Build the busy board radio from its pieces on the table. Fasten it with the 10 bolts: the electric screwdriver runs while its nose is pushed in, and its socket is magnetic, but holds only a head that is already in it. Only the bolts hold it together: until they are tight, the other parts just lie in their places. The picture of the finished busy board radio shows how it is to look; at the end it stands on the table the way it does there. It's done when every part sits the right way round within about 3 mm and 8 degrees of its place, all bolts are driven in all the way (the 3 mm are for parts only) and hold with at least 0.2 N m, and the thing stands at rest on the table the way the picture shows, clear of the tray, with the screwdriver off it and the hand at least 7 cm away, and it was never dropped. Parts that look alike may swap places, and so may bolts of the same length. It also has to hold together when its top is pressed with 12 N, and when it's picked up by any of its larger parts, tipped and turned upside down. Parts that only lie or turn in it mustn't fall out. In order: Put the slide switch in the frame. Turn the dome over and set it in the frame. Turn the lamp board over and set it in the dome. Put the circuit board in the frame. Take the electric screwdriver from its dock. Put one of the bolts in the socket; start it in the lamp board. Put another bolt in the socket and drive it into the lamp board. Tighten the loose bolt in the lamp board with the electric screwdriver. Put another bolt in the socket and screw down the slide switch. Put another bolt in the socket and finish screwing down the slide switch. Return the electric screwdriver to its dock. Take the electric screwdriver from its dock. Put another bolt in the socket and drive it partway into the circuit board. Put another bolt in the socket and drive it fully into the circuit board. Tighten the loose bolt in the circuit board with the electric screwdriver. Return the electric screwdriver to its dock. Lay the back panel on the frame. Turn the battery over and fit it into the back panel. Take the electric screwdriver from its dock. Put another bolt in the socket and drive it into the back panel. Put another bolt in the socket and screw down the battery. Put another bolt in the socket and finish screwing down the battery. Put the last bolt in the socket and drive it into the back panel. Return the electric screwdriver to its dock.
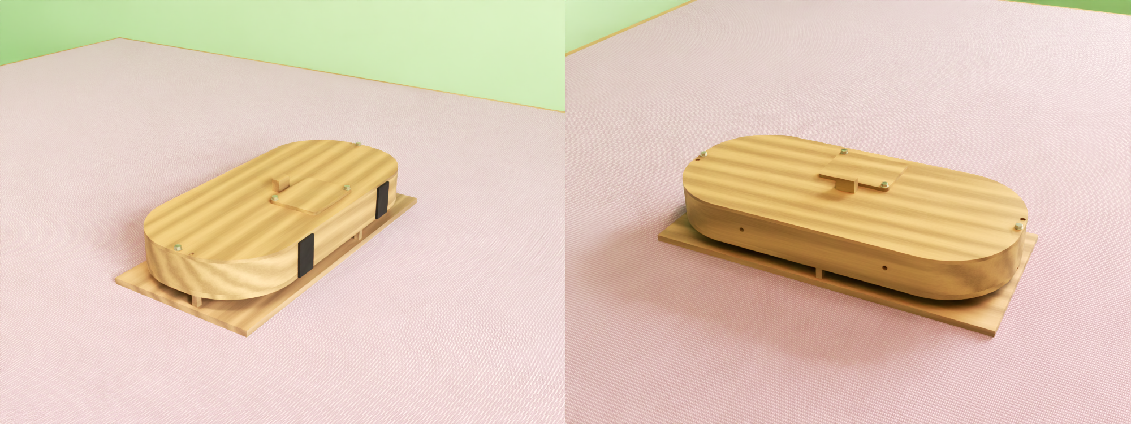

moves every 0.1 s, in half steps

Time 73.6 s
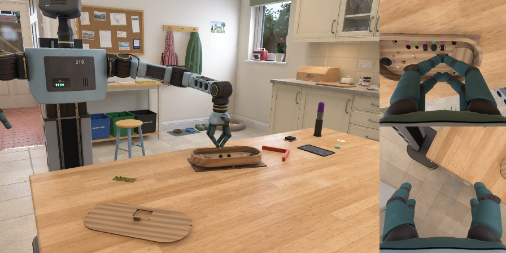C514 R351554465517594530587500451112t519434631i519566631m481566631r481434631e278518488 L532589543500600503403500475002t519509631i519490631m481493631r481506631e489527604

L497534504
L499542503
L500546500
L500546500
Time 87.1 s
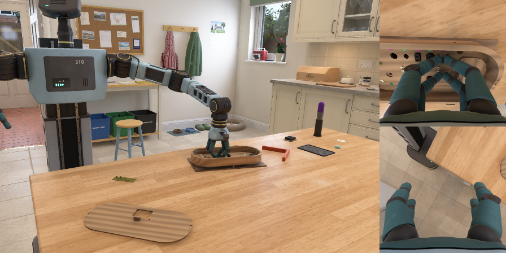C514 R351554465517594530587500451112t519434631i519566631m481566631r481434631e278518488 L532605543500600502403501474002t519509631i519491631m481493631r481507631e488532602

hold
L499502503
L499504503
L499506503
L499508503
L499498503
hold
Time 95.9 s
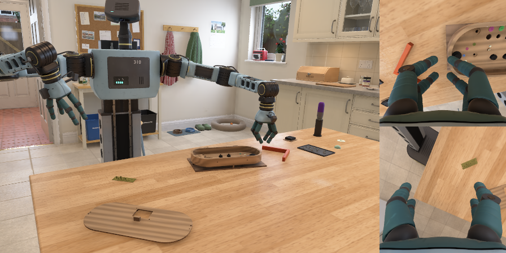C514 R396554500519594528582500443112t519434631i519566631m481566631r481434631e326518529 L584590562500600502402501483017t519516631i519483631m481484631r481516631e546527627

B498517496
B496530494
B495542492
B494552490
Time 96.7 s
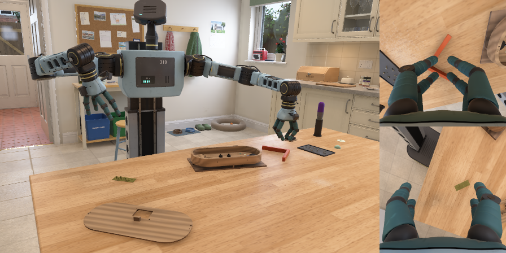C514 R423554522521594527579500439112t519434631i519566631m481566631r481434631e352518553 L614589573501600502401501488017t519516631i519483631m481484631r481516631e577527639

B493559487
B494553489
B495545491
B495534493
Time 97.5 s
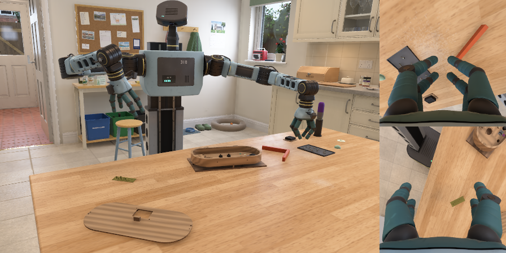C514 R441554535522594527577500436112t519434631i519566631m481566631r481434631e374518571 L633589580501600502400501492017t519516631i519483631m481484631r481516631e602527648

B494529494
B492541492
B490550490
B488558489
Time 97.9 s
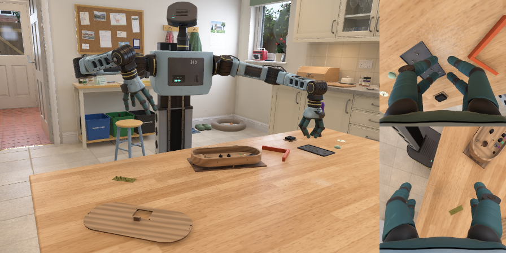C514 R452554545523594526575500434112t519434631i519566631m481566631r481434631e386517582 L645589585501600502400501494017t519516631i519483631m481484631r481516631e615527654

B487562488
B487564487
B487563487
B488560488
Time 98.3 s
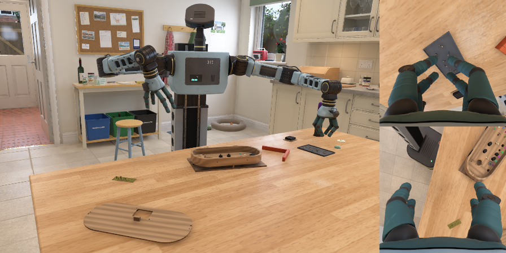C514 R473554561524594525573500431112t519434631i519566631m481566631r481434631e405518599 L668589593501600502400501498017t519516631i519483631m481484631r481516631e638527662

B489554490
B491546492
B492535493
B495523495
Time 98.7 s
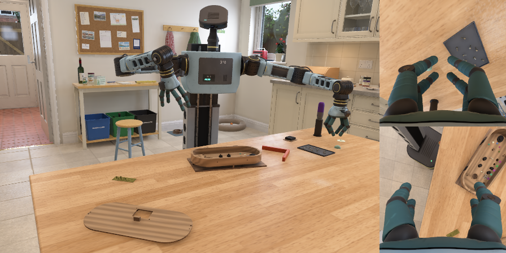C514 R486554571524594524571500430112t519434631i519566631m481566631r481434631e421518611 L682590598500600502400500500017t519516631i519483631m481484631r481516631e655527668

B498510498
hold
hold
hold
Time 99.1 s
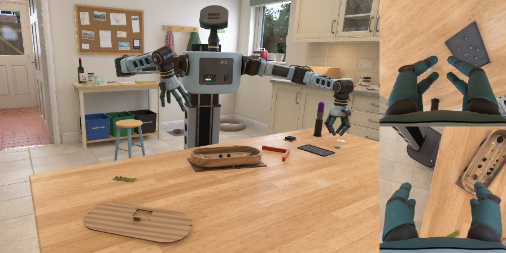C514 R486555571524594525571500429112t519434631i519566631m481566631r481434631e423518613 L682589598501600502400501501017t519516631i519483631m481484631r481516631e657527669

hold
hold
hold
hold
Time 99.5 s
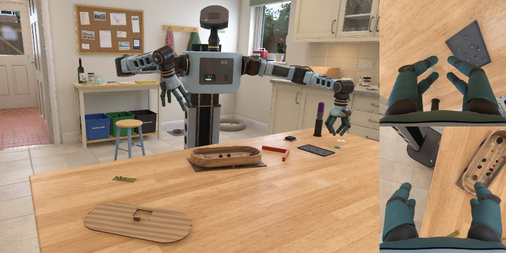C514 R487554571524594525571500430112t519434631i519566631m481566631r481434631e423518613 L683589599501600502400501500017t519516631i519483631m481484631r481516631e657527669

hold
hold
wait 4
Lt500503501i500497501m500497501r500503501
Lt500516504i500484504m500484504r500516504
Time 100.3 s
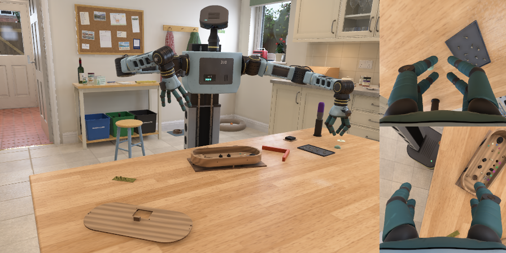C514 R487554571524594525571500430112t519434631i519566631m481566631r481434631e423518613 L682589599501600502400501500017t519517631i519483631m481484631r481516631e657527669

Lt500534504i500466504m500466504r500534504
Lt500540500i500456500m500456500r500544500
Lt500536496i500463497m500462496r500538497
hold
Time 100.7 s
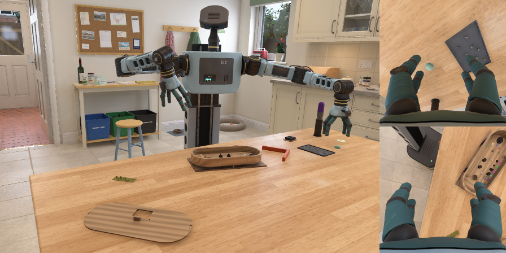C514 R487554571524594525571500430112t519434631i519566631m481566631r481434631e423518613 L682589599501600502400501500095t519556634i519445634m481445635r481555634e657527669

Lt500510497
hold
Li500498499
L499498503500502500500t500494500i500505499m500506500r500495499
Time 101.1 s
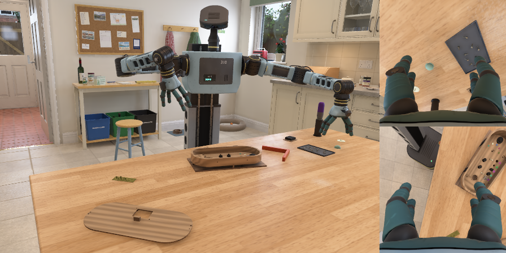C514 R487554571524594525571500430112t519434631i519566631m481566631r481434631e423518613 L682589599501600502400501500112t519566631i519435631m481434631r481566631e657527669

L508502509500508500500t500488500i500511499m500512500r500488499
L518506520500520500500t500488500i500511500m500512500r500489500
L533514539498540501500t500489500i500511500m500511500r500489500
L548524553498560501500t500489500i500512500m500511500r500488500
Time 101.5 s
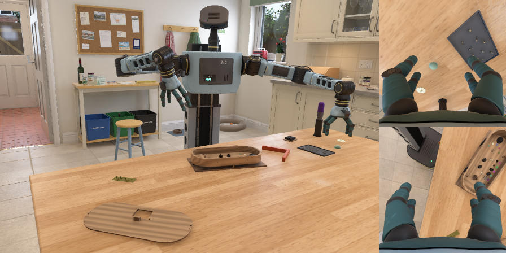C514 R487554571524594525571500430112t519434631i519566631m481566631r481434631e423518613 L685590601501600502401501511092t519553631i519445631m481446631r481555631e658527671

L563532572497582502500t500488495i500511498m500511497r500488498
L572538583497594502500t500489490i500511493m500511492r500489493
L571538582497594502500t500484483i500513486m500513486r500487486
L563534570498584501500t500486485i500516483m500516483r500484483
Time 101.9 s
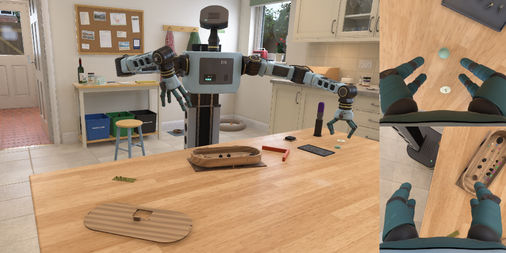C514 R487554571524594525571500430112t519434631i519566631m481566631r481434631e423518613 L698598615500600500423500563057t519535619i519462623m481462623r481538623e659527678

L546524550497564499500t500488488i500514485m500513486r500487485
L530516533499544498500t500491492i500510489m500510489r500490489
L515506519499524498500t500492496i500509493m500509493r500492493
Li500508496m500508496r500492496
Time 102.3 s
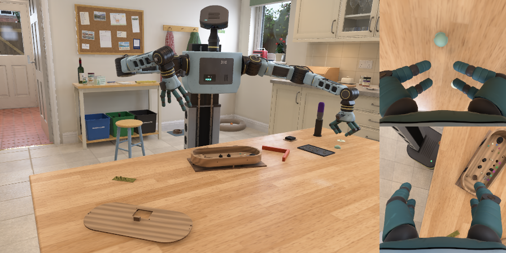C514 R487554571524594525571500430112t519434631i519566631m481566631r481434631e423518613 L704600621500600499441501581031t519523609i519475610m481475610r481525610e659527681

Lt500495499i500505498m500503498r500497498
Lt500497500i500505500m500505500r500495500
Lt500498499i500503498m500503498r500497498
Lt500494496i500510494m500510494r500489494
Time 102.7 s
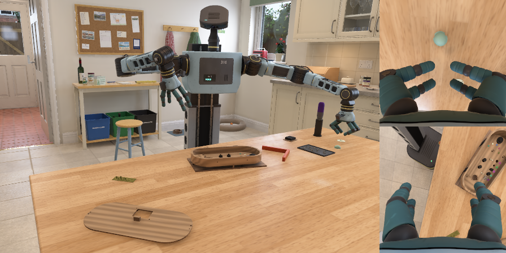C514 R487554571524594525571500430112t519434631i519566631m481566631r481434631e423518613 L704600621500600499442501581022t519519609i519481609m481480608r481520609e659527681

Lt500490493i500515489m500516489r500484489
Li500513491m500514491r500486491
Lt500504502i500495504m500495504r500505504
Lm500490508
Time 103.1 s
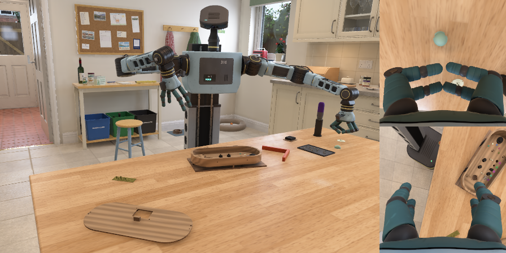C514 R487554571524594525571500430112t519434631i519566631m481566631r481434631e423518613 L704600621500600499442501581008t519514606i519490604m481490603r481510604e659527681

hold
L497500499500498500500t500503502
L495502496500490500500
L489508492500480500500
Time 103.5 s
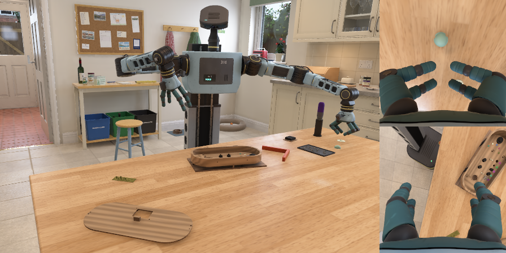C514 R487554571524594525571500430112t519434631i519566631m481566631r481434631e423518613 L703601620500600499439501579021t519519609i519482609m481482609r481518609e659527680

L481514487500462500500
L473520481500446500500
L468526472500430500500
L466528468500426500500
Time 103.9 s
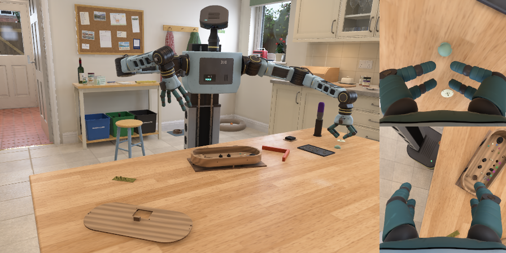C514 R487554571524594525571500430112t519434631i519566631m481566631r481434631e423518613 L699605616500600499417500556021t519519609i519482609m481482609r481519609e659529679

L468530472500432500500
L474528478500446500500e495508480
L481522487500464500500
L489514492499480498500
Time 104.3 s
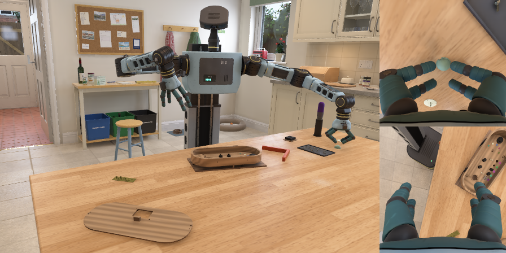C514 R487554571524594525571500430112t519434631i519566631m481566631r481434631e423518613 L695610613500600500404500528021t519519609i519482609m481482609r481519609e658531675

L494506497
hold
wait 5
L498500501
L498506501
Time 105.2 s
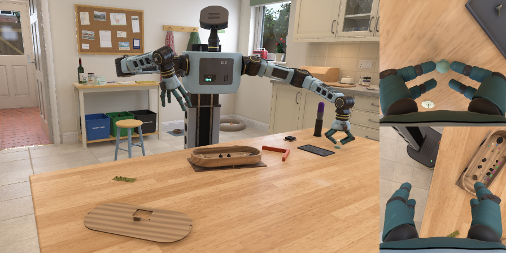C514 R487554571524594525571500430112t519434631i519566631m481566631r481434631e423518613 L695610612501600500403501526021t519519609i519482609m481482609r481519609e658531675

L497514502500502500500
L497522504500504500500
L498522505
L500518504
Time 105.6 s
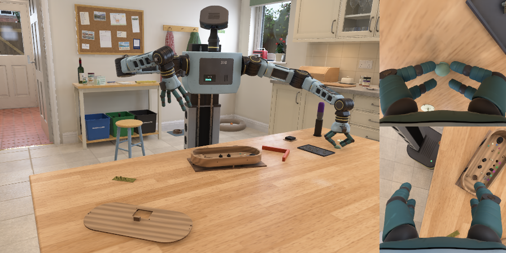C514 R487554571524594525571500430112t519434631i519566631m481566631r481434631e423518613 L694613612501600500404501527021t519519609i519482609m481482609r481519609e657533674

L499510503498502501500
hold
hold
L499498503500500500500
hold
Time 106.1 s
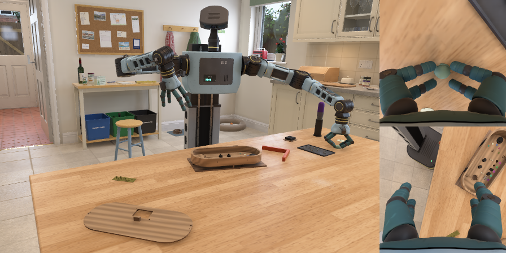C514 R487554571524594525571500430112t519434631i519566631m481566631r481434631e423518613 L695615613500600499404500528021t519519609i519482609m481482609r481519609e657533674

hold
L498498501
L498500501
L498502501
L500504500
L501504502
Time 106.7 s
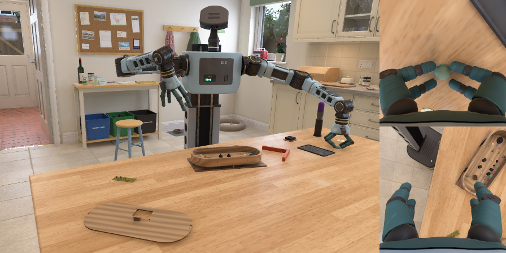C514 R487554571524594525571500430112t519434631i519566631m481566631r481434631e423518613 L695616612500600499404500528021t519519609i519482609m481482609r481519609e657533674

L499504503
L499504503
L497504504
L499506503
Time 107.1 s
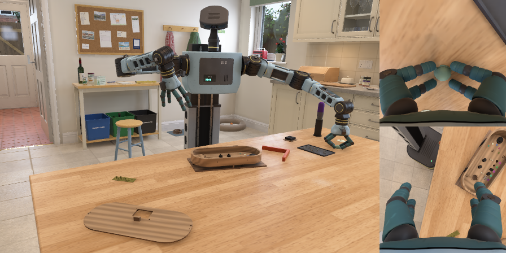C514 R487554571524594525571500430112t519434631i519566631m481566631r481434631e423518613 L695616613500600499404500528021t519519609i519482609m481482609r481519609e657534673

hold
L498498501
hold
hold
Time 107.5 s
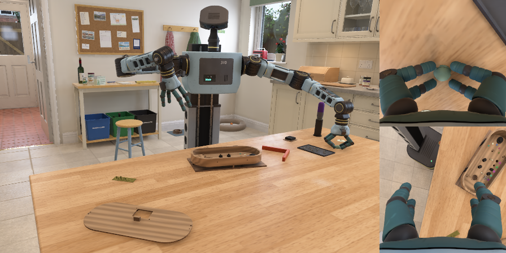C514 R487554571524594525571500430112t519434631i519566631m481566631r481434631e423518612 L695616613500600499404500528021t519519609i519482609m481482609r481519609e657534673

L499498503
Lt500499500
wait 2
Li500501500m500501500r500499500
L498500501t500498499i500503499m500504498r500497499
Lt500496498i500506497m500507497r500494497
Lt500495497i500507496m500507496r500493496
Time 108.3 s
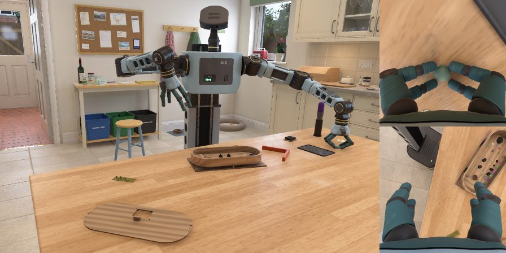C514 R487554571524594525571500430112t519434631i519566631m481566631r481434631e423518613 L695617613500600499404500528016t519516608i519484608m481484608r481516608e657534673

L499500503t500496498i500506497m500506497r500494497
Lt500497499r500496499
Lt500498500i500503500m500503500r500497500
Lt500498500
Lt500502503i500496504m500496504r500504504
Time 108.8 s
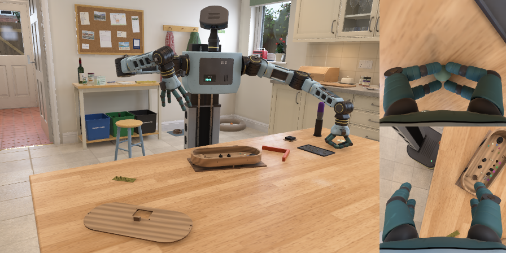C514 R487554571524594525571500430112t519434631i519566631m481566631r481434631e423518613 L695617613500600499404500528005t519512606i519490605m481491606r481510605e657534673

hold
Lr500504503
Lm500497502
Lm500497502
Lm500497502
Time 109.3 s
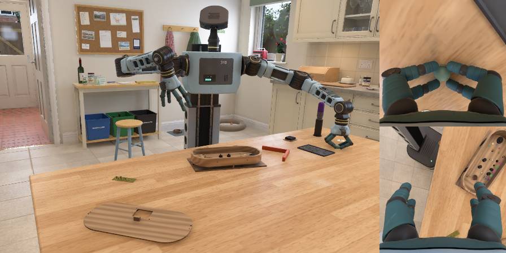C514 R487554571524594525571500430112t519434631i519566631m481566631r481434631e423518612 L695616613500600499404500528011t519514609i519486609m481488608r481514609e657534673

L498504501m500497502
L499510503
L499512503
Lt500501501m500499501
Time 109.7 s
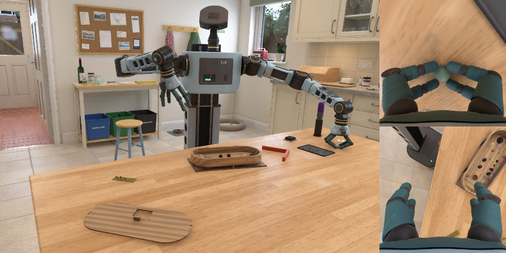C514 R486554571524594525571500430112t519434631i519566631m481566631r481434631e423518612 L695617613500600499404501528011t519513609i519486609m481486608r481514608e657534673

hold
Li500500501r500501501
Lt500496501i500504501m500504501r500496501
hold
Lt500496501i500504501m500504501
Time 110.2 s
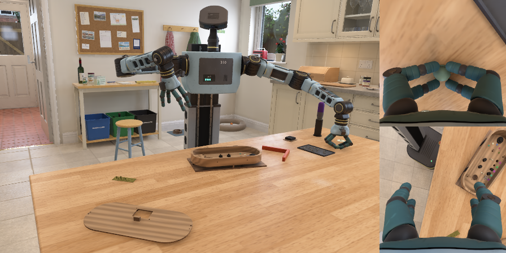C514 R486554571524594525571500430112t519434631i519566631m481566631r481434631e423518612 L695617613500600499404501528008t519512608i519487608m481487608r481512608e657534673

Lt500501501i500504501m500504501r500496501
Lt500501500i500505500r500501500
Li500505500m500505500
Li500499500m500505500
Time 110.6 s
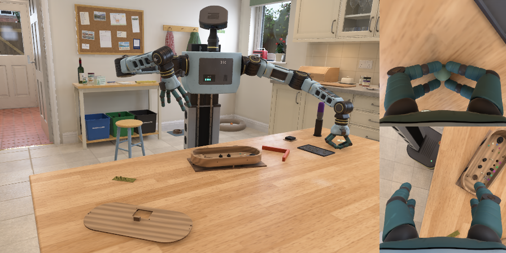C514 R486554571524594525571500430112t519434631i519566631m481566631r481434631e423518612 L695616613501600499404501528005t519512609i519491609m481489609r481511609e657534673

Li500499500m500505500
hold
Li500502499m500501499
Lt500498499i500505498m500504498r500496498
Lt500496497i500507496m500506496r500494496
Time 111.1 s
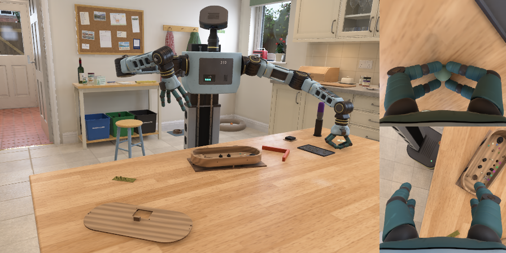C514 R486554571524594525571500430112t519434631i519566631m481566631r481434631e423518612 L695617613501600499404501528005t519512608i519492609m481489608r481512608e657534673

Lt500496498
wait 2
L499510503t500497498i500505497m500506497r500495497
L499506503t500497499m500505498r500496498
L499502503
L499496503
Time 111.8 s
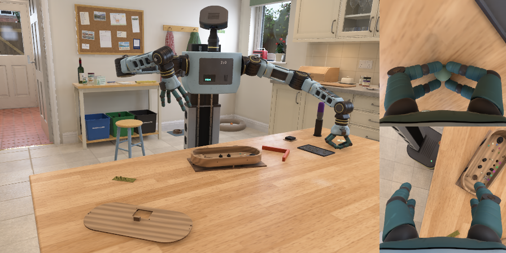C514 R487554571524594525571500430112t519434631i519566631m481566631r481434631e423518612 L695617613500600499404501528005t519513609i519492608m481490608r481512608e657534673

L499488503i500504498
L501478502
L501464502
L499456503
